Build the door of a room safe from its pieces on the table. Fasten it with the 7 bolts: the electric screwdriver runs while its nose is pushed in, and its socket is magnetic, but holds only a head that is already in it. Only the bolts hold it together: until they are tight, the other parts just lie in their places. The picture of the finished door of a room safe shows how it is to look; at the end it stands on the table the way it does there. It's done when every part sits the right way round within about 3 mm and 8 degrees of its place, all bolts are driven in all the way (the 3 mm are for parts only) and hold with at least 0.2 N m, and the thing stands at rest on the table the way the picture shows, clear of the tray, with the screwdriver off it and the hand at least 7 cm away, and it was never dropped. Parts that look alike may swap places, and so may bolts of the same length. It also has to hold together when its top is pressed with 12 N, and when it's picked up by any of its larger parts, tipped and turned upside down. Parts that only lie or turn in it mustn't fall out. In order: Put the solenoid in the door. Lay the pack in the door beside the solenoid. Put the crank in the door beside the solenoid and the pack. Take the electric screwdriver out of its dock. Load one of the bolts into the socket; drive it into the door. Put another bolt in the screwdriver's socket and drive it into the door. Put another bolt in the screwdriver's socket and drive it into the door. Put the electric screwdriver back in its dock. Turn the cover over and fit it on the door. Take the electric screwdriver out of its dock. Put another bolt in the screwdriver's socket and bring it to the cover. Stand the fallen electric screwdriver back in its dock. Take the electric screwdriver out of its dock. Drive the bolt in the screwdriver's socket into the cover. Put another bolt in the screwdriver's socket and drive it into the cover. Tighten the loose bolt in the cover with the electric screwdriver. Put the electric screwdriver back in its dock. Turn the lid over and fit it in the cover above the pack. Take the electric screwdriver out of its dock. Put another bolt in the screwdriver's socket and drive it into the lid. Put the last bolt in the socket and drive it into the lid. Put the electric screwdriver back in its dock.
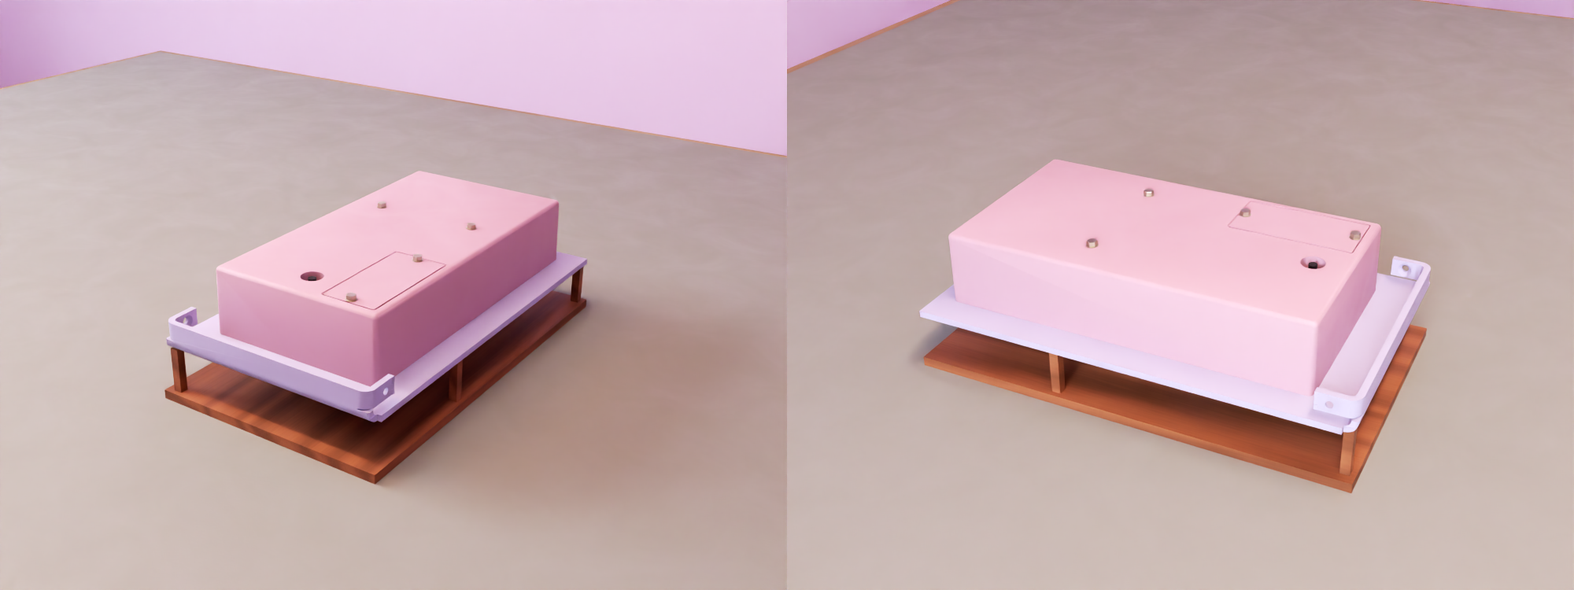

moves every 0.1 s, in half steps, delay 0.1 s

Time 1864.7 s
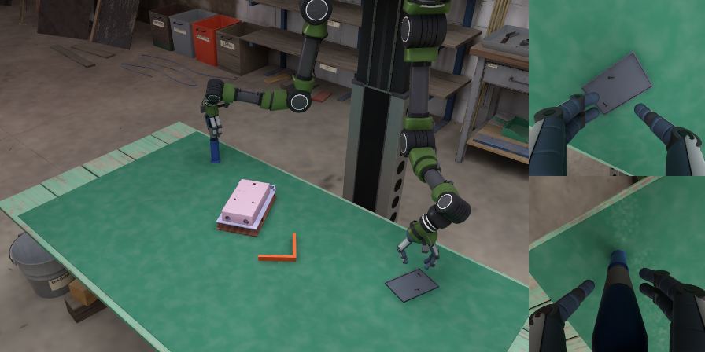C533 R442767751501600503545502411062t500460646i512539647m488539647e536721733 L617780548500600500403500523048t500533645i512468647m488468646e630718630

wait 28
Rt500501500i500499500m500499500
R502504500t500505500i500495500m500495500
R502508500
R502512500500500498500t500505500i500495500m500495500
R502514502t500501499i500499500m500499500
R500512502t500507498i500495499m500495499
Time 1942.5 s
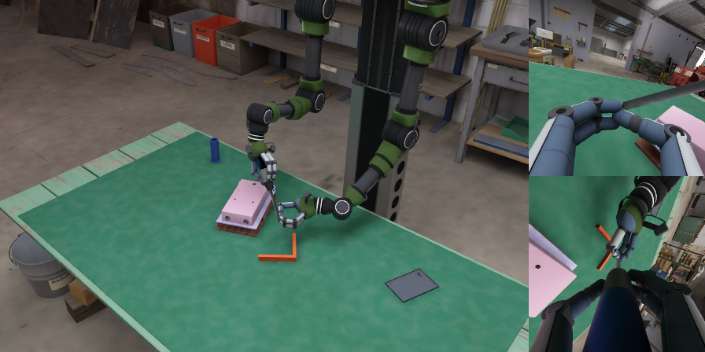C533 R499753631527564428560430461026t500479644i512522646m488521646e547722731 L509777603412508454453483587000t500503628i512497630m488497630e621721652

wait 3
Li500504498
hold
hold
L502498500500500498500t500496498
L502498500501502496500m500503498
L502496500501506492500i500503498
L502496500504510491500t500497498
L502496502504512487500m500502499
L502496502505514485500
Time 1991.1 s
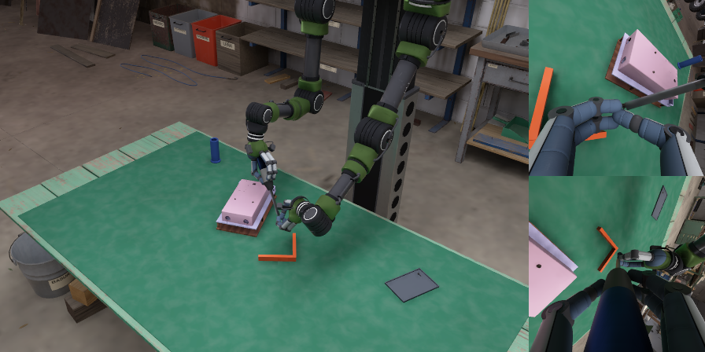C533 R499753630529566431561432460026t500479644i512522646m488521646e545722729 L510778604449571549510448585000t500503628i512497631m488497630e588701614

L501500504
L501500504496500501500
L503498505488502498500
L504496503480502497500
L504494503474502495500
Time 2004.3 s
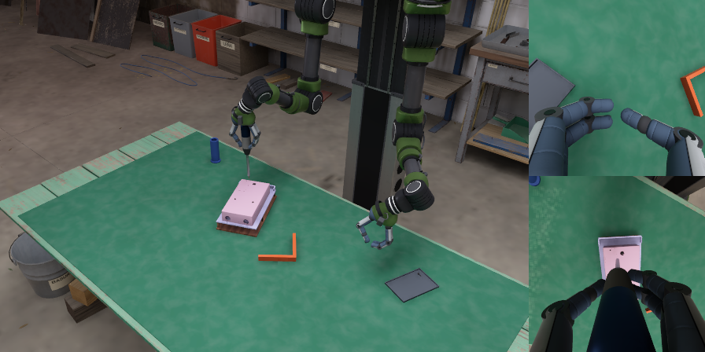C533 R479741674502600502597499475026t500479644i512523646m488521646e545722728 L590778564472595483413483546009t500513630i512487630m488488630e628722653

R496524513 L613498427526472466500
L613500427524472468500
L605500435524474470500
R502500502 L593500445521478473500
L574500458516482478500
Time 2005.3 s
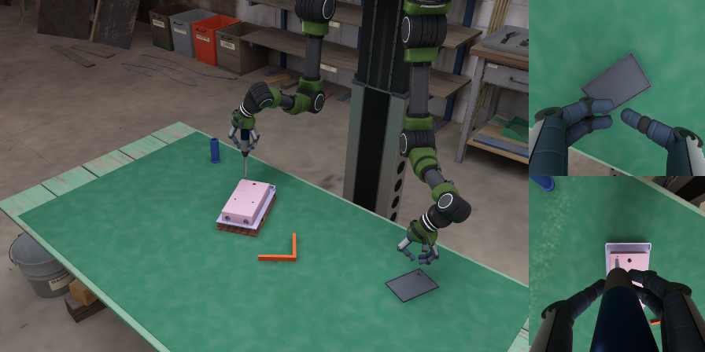C533 R479744675500600504597501477026t500479644i512523646m488521646e546722730 L617779548500600500403500524009t500513630i512487630m488488630e630718630

hold
hold
hold
hold
Rt500518493
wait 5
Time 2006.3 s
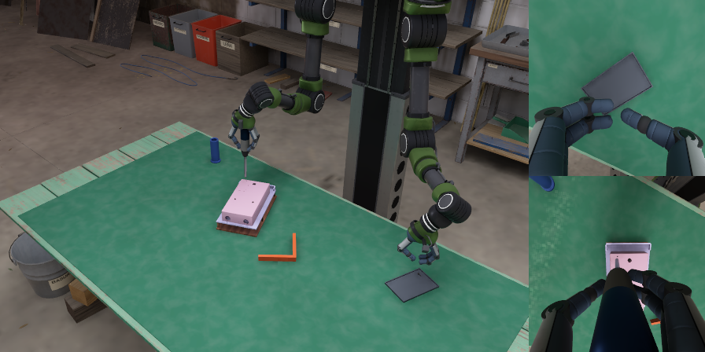C533 R479744675500600504597501477026t500479644i512523646m488521646e546722730 L617779548500600500403500524009t500513630i512487630m488488630e630718630

hold
hold
hold
hold
hold
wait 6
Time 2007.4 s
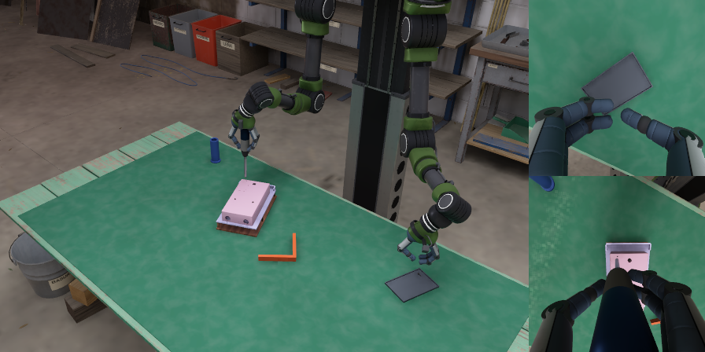C533 R479744675500600504597501477026t500479644i512523646m488521646e546722730 L617779548500600500403500524009t500513630i512487630m488488630e630718630

hold
hold
hold
hold
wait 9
Rm500486495
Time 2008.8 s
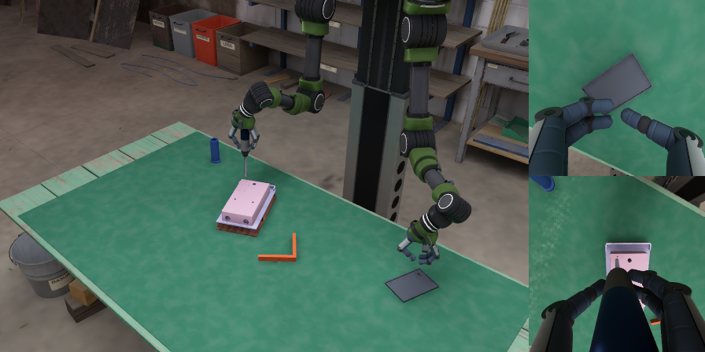C533 R479744675500600504597501477026t500479644i512523646m488521646e546722730 L617779548500600500403500524009t500513630i512487630m488488630e630718630

hold
hold
Ri500482493
hold
hold
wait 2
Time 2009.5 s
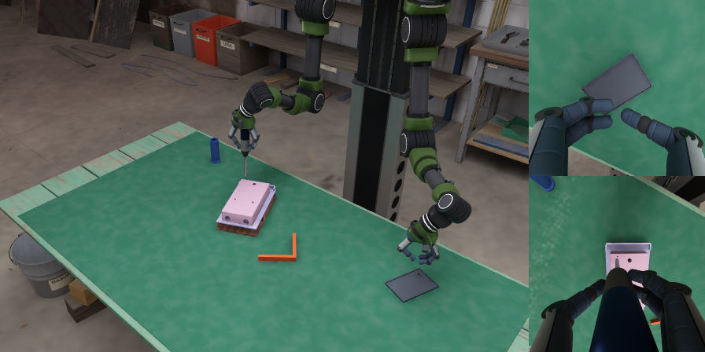C533 R479744675500600504597501477026t500479644i512523646m488521646e546722730 L617779548500600500403500524009t500513630i512487630m488488630e630718630

hold
hold
hold
hold
hold
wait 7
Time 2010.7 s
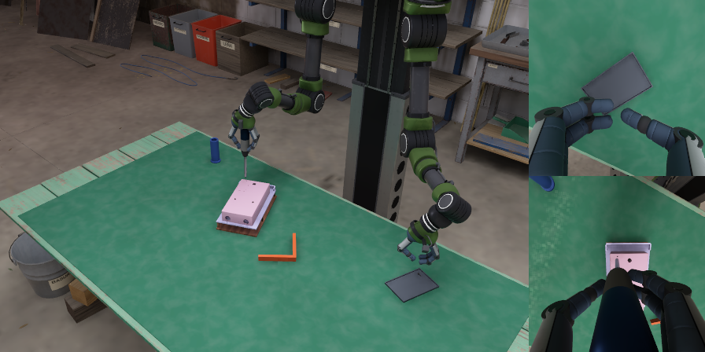C533 R479744675500600504597501477026t500479644i512523646m488521646e546722730 L617779548500600500403500524009t500513630i512487630m488488630e630718630

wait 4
Rt500518494
hold
hold
Rt500518493
hold
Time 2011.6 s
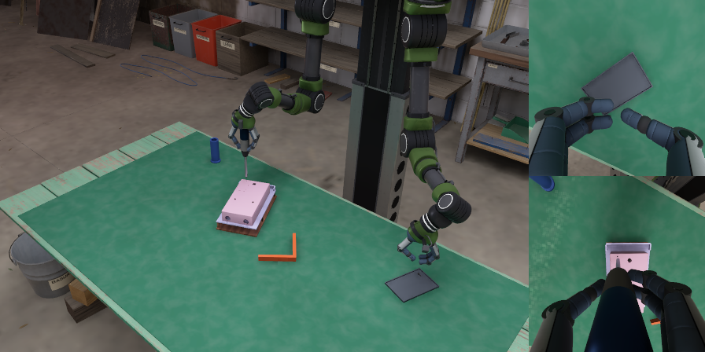C533 R479744675500600504597501477026t500479645i512523646m488521646e546722730 L617779548500600500403500524009t500513630i512487630m488488630e630718630

hold
hold
hold
hold
hold
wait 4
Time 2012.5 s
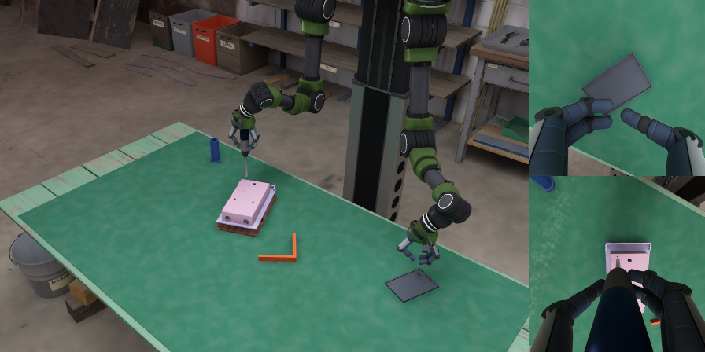C533 R479744675500600504597501477026t500479645i512523646m488521646e546722730 L617779548500600500403500524009t500513630i512487630m488488630e630718630

hold
hold
hold
hold
hold
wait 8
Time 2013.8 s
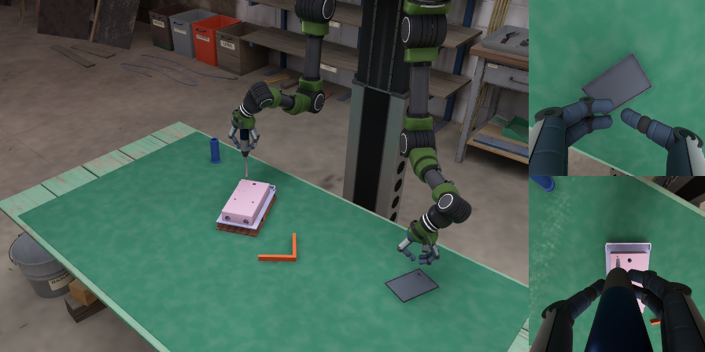C533 R479744675500600504597501477026t500479645i512523646m488521646e546722730 L617779548500600500403500524009t500513630i512487630m488488630e630718630

hold
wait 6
Ri500483494
hold
hold
hold
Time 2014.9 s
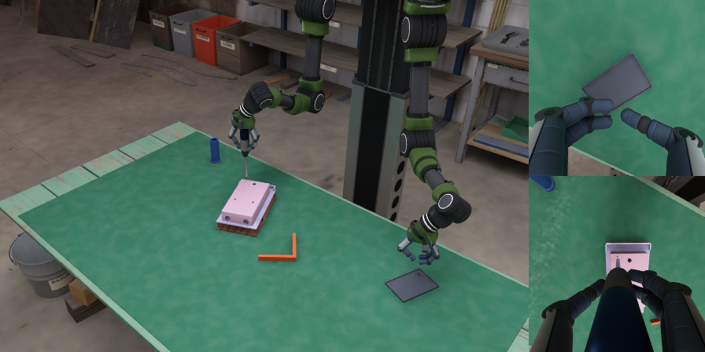C533 R479744675500600504597501477026t500479645i512523646m488521646e546722730 L617779548500600500403500524009t500513630i512487630m488488630e630718630

hold
hold
hold
hold
hold
hold
hold
hold
Rt500519493
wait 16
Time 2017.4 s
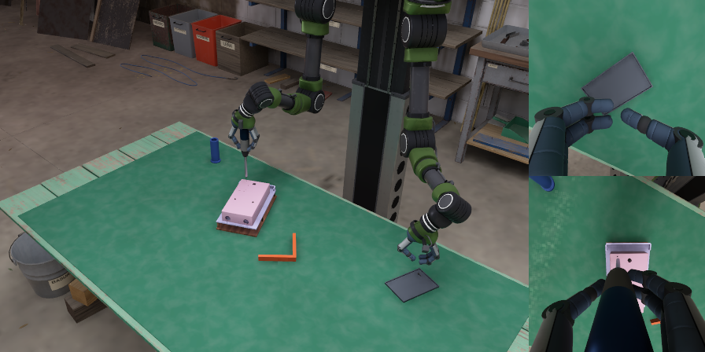C533 R479744675500600504597501477026t500479645i512523646m488521646e546722730 L617779548500600500403500524009t500513630i512487630m488488630e630718630

hold
hold
hold
hold
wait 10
R501498504
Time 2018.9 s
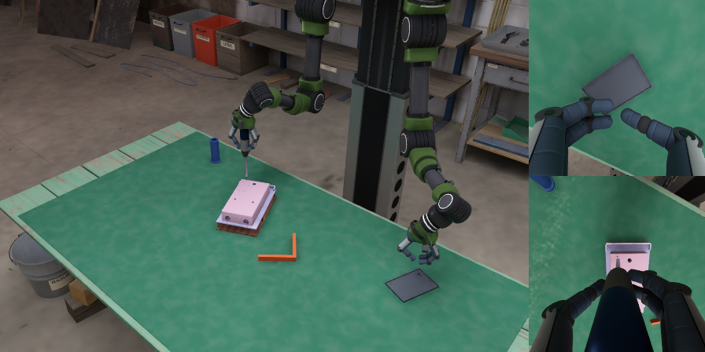C533 R479744675500600504597501477026t500479645i512523646m488521646e546722730 L617779548500600500403500524009t500513630i512487630m488488630e630718630

R501500506
R500502510
R500506510
R500508510
R501508506
R501508504
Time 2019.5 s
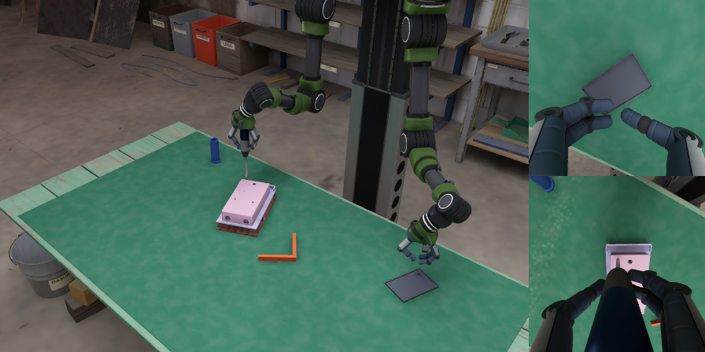C533 R479745676500600504597501477026t500479645i512523646m488521646e547722731 L617779548500600500403500524009t500513630i512487630m488488630e630718630

R502506502
R500506502
R500504502
R500504502
R501504504
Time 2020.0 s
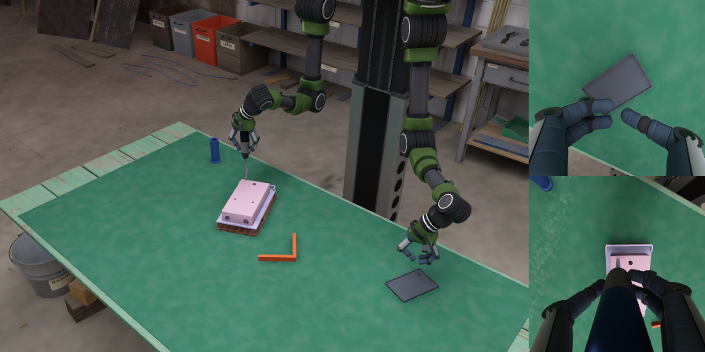C533 R479747676500600504597501477026t500479645i512523646m488521646e548722732 L617779548500600500403500524009t500513630i512487630m488488630e630718630

R501506504
R501506504
R501506504
R500506502
R500506502
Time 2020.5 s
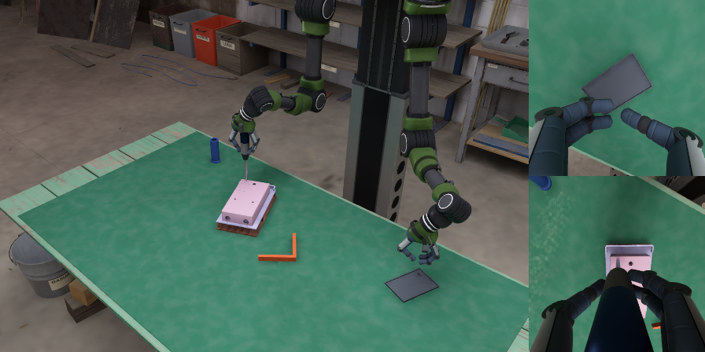C533 R479749676500600504597501477026t500479645i512523646m488521646e548722733 L617779548500600500403500524009t500513630i512487630m488488630e630718630

R500504502
R502496502
hold
hold
hold
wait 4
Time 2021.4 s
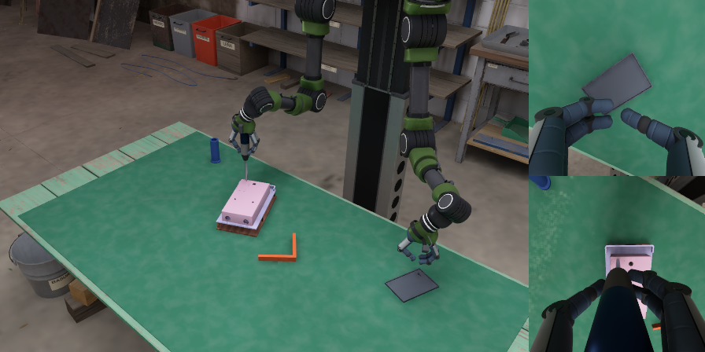C533 R479749676500600504597501477026t500479644i512523646m488521646e548722733 L617779548500600500403500524009t500513630i512487630m488488630e630718630

R500498502
hold
hold
hold
hold
hold
hold
hold
hold
hold
Rt500519492
hold
Rm500487496
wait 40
Rm500486495
hold
hold
hold
hold
hold
hold
hold
hold
hold
hold
hold
hold
hold
hold
hold
hold
hold
hold
hold
hold
hold
hold
hold
hold
hold
hold
hold
hold
hold
hold
hold
hold
hold
hold
R501496504
hold
R501500504
R501504504
R501508504
R501510504t500518493
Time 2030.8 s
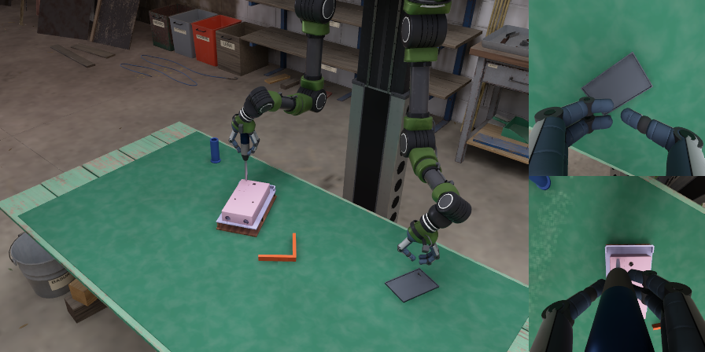C533 R479749676500600504597501477026t500479644i512523646m488521646e548722733 L617779548500600500403500524009t500513630i512487630m488488630e630718630

R500510502
hold
R500508502
hold
hold
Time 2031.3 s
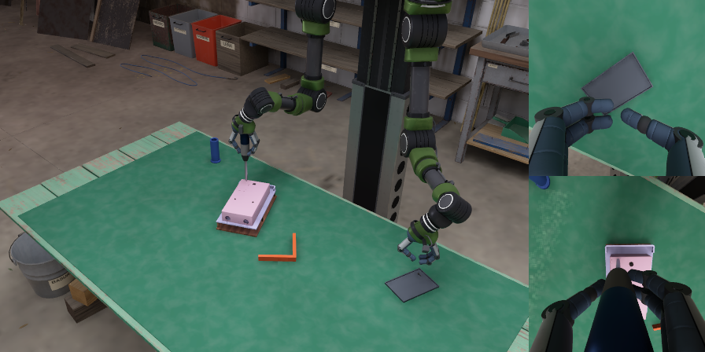C533 R479750676500600504597501477026t500479644i512523646m488521645e548722733 L617779548500600500403500524009t500513630i512487630m488488630e630718630

hold
hold
hold
hold
hold
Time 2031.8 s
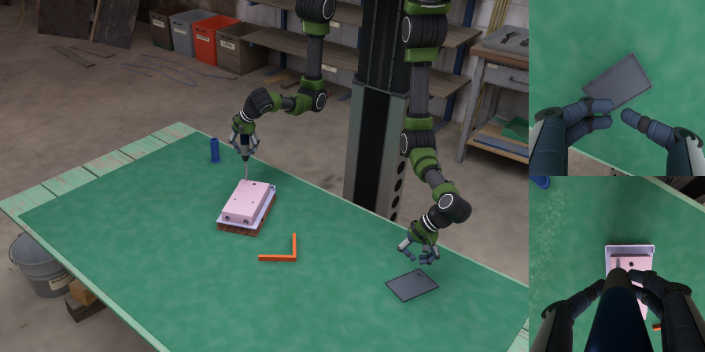C533 R479750676500600504597501477026t500479644i512523646m488521645e548722733 L617779548500600500403500524009t500513630i512487630m488488630e630718630

hold
hold
hold
hold
hold
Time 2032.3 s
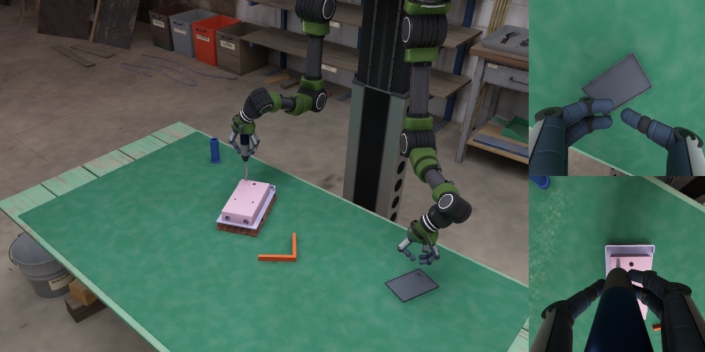C533 R479750676500600504597501477026t500479644i512523646m488521645e548722733 L617779548500600500403500524009t500513630i512487630m488488630e630718630

hold
hold
hold
hold
hold
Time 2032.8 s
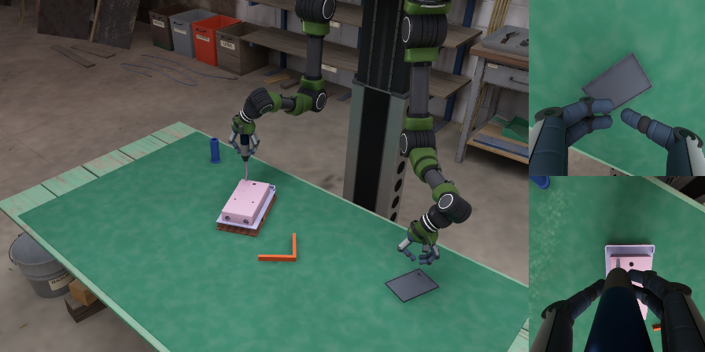C533 R479750676500600504597501477026t500479644i512523646m488521645e548722733 L617779548500600500403500524009t500513630i512487630m488488630e630718630

hold
R501506504
R502514502
R502522502
R502526502
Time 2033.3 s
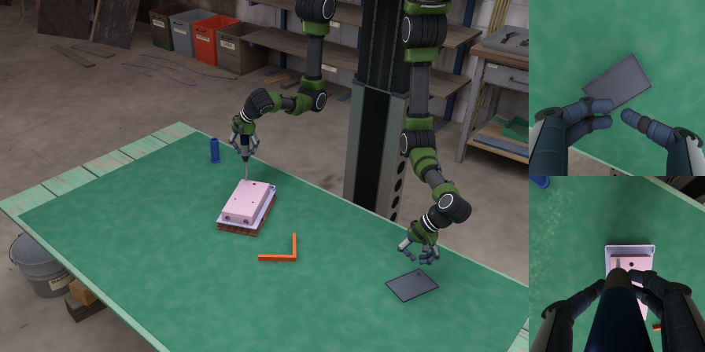C533 R479751676500600504597501477026t500479644i512523645m488521645e549722733 L617779548500600500403500524009t500513630i512487630m488488630e630718630

R501526504m500487496
Rt500519492i500485496
hold
hold
R501524504
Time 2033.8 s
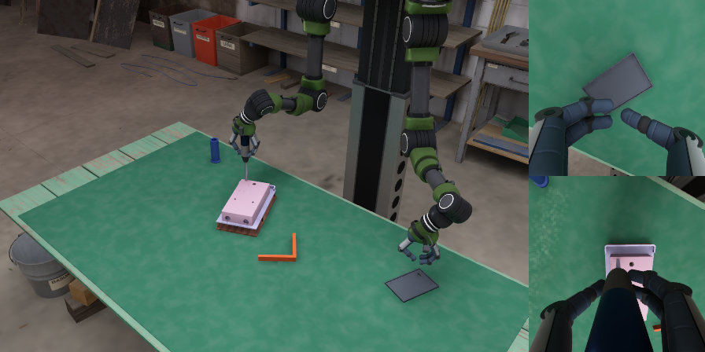C533 R479752676500600504597501477026t500479643i512523645m488521645e549722733 L617779548500600500403500524009t500513630i512487630m488488630e630718630

R501526504
hold
hold
R501524506
hold
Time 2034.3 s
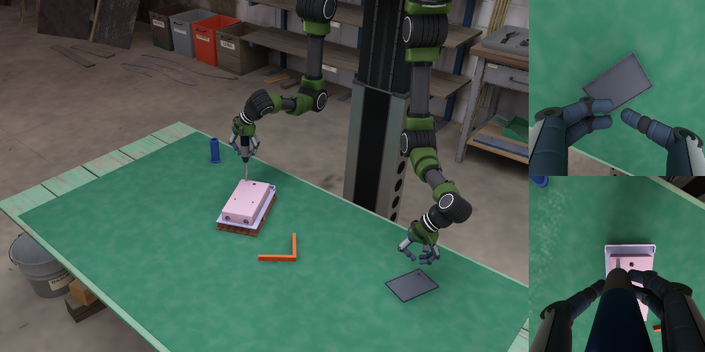C533 R479752676500600504597501477026t500479643i512523645m488521645e548722733 L617779548500600500403500524009t500513630i512487630m488488630e630718630

hold
R501526504
hold
hold
hold
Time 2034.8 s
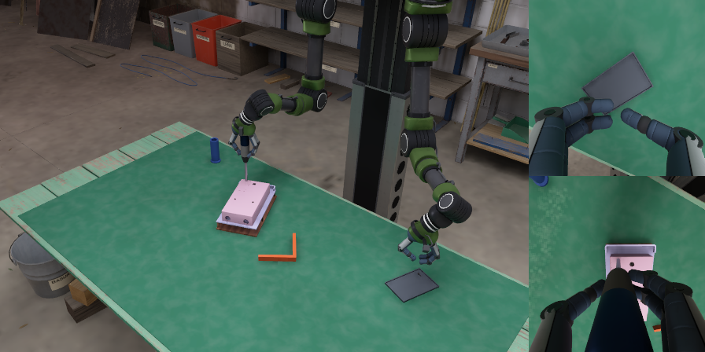C533 R479752676499600504597501477026t500479643i512523645m488521645e549722733 L617779548500600500403500524009t500513630i512487630m488488630e630718630

hold
hold
hold
hold
hold
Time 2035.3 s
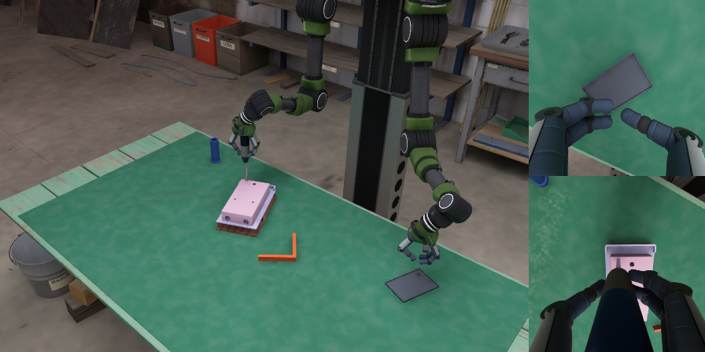C533 R479752676499600504597502477026t500479643i512523645m488521645e549722733 L617779548500600500403500524009t500513630i512487630m488488630e630718630

hold
hold
hold
hold
hold
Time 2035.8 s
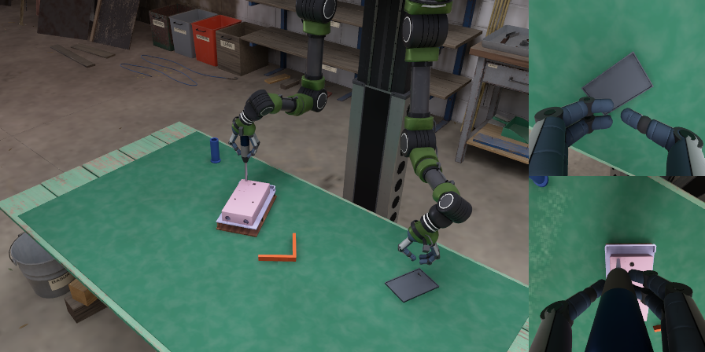C533 R479752676499600504597502477026t500479643i512523645m488521645e549722733 L617779548500600500403500524009t500513630i512487630m488488630e630718630

hold
hold
hold
hold
hold
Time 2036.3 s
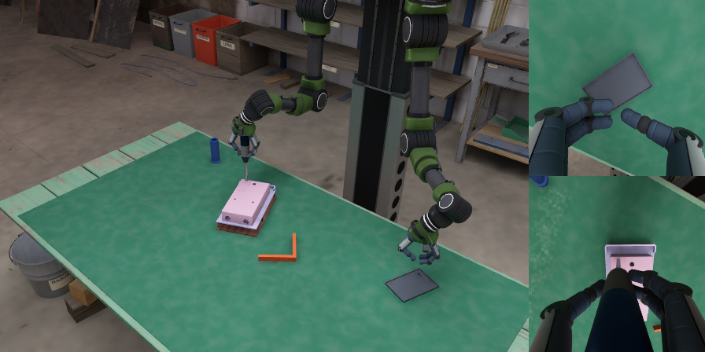C533 R479752676499600504597502477026t500479643i512523645m488521645e549722733 L617779548500600500403500524009t500513630i512487630m488488630e630718630

hold
hold
hold
hold
hold
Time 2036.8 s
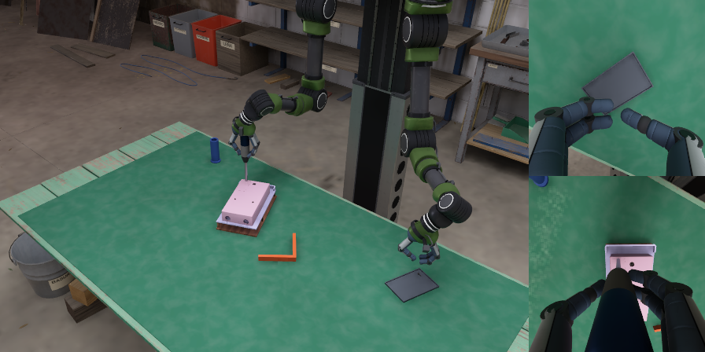C533 R479752676499600504597502477026t500479643i512523645m488521645e549722733 L617779548500600500403500524009t500513630i512487630m488488630e630718630

hold
hold
hold
hold
hold
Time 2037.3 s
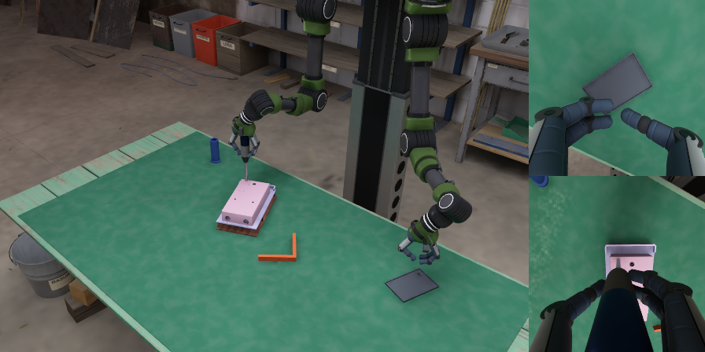C533 R479752676499600504597502477026t500479643i512523645m488521645e549722733 L617779548500600500403500524009t500513630i512487630m488488630e630718630

hold
hold
hold
hold
hold
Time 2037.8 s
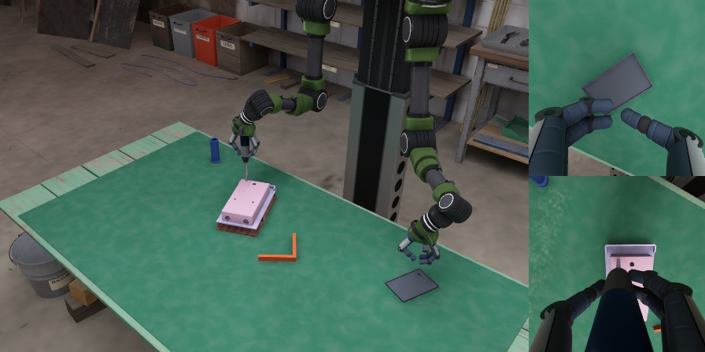C533 R479752676499600504597502477026t500479643i512523645m488521645e549722733 L617779548500600500403500524009t500513630i512487630m488488630e630718630

hold
hold
hold
hold
hold
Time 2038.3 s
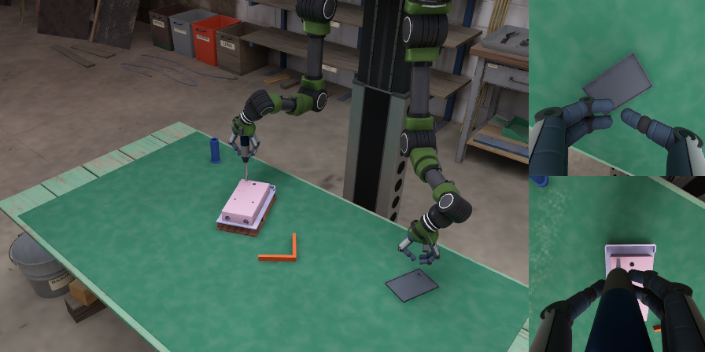C533 R479752676499600504597502477026t500479643i512523645m488521645e549722733 L617779548500600500403500524009t500513630i512487630m488488630e630718630

hold
hold
hold
hold
hold
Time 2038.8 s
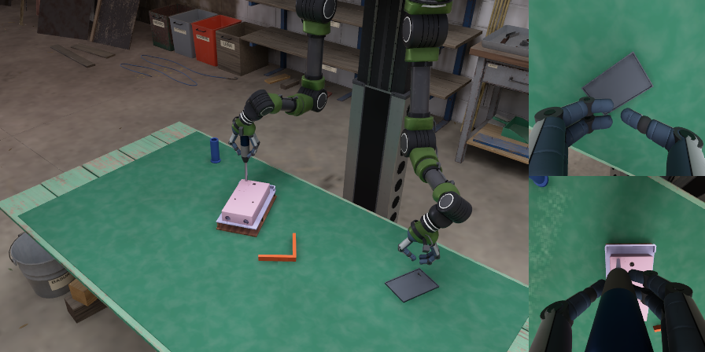C533 R479752676499600504597502477026t500479643i512523645m488521645e549722733 L617779548500600500403500524009t500513630i512487630m488488630e630718630

hold
hold
hold
hold
hold
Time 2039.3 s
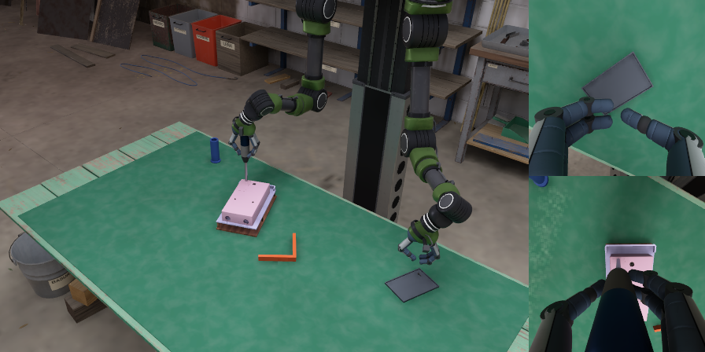C533 R479752676499600504597502477026t500479643i512523645m488521645e549722733 L617779548500600500403500524009t500513630i512487630m488488630e630718630

hold
hold
hold
hold
hold
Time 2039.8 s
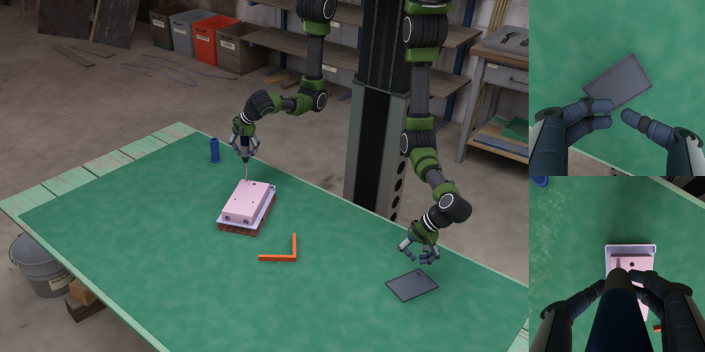C533 R479752676499600504597502477026t500479643i512523645m488521645e549722733 L617779548500600500403500524009t500513630i512487630m488488630e630718630

hold
hold
hold
hold
hold
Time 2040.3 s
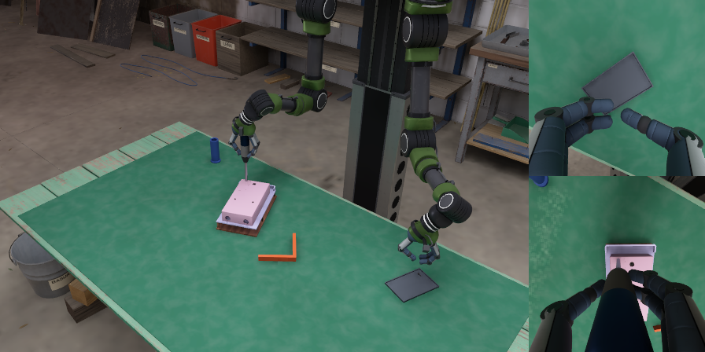C533 R479752676499600504597502477026t500479643i512523645m488521645e549722733 L617779548500600500403500524009t500513630i512487630m488488630e630718630

hold
hold
hold
hold
hold
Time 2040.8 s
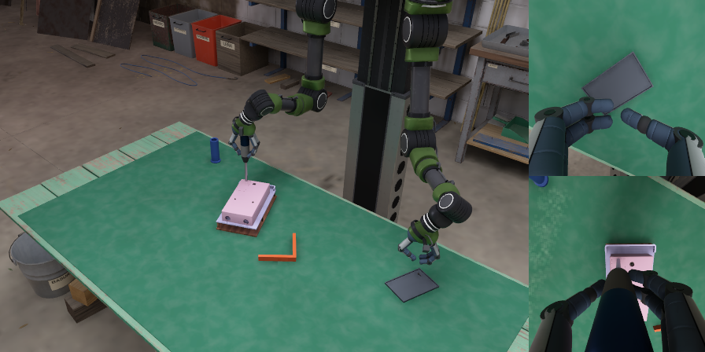C533 R479752676499600504597502477026t500479643i512523645m488521645e549722733 L617779548500600500403500524009t500513630i512487630m488488630e630718630

hold
hold
hold
hold
hold
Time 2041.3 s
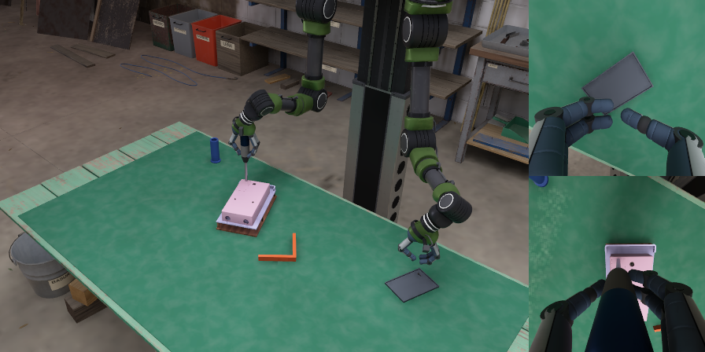C533 R479752676499600504597502477026t500479643i512523645m488521645e549722733 L617779548500600500403500524009t500513630i512487630m488488630e630718630

hold
hold
hold
hold
hold
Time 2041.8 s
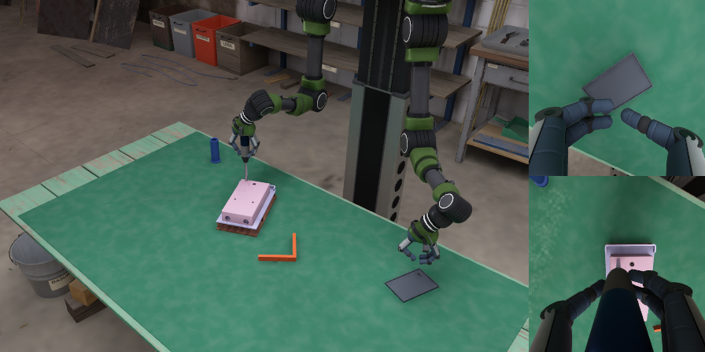C533 R479752676499600504597502477026t500479643i512523645m488521645e549722733 L617779548500600500403500524009t500513630i512487630m488488630e630718630

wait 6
R501524506
R501510506
R501492506
R501476506
R501460504
R501454504m500486495
R502452502i500483495
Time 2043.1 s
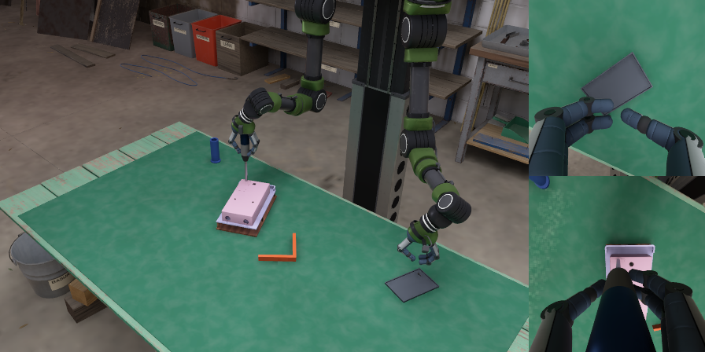C533 R479748676500600504597501477026t500480643i512524646m488521646e548722732 L617779548500600500403500524009t500513630i512487630m488488630e630718630

R504466503t500518493m500485495
hold
hold
hold
hold
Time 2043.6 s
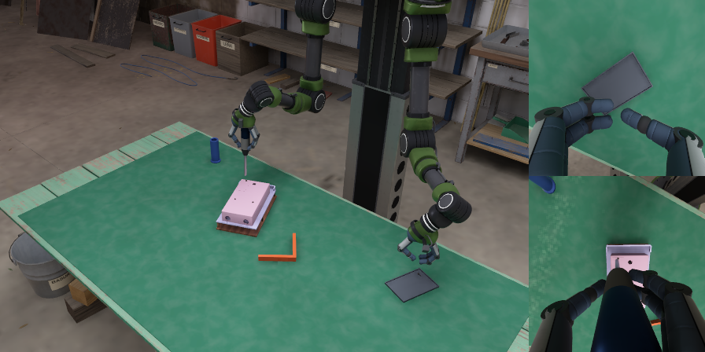C533 R479744676500600504597501477026t500480643i512524646m488521646e547722731 L617779548500600500403500524009t500513630i512487630m488488630e630718630

hold
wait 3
Lt500495500i500505500m500505500
hold
Lt500495500i500505500
Lt500495500i500505500m500505500
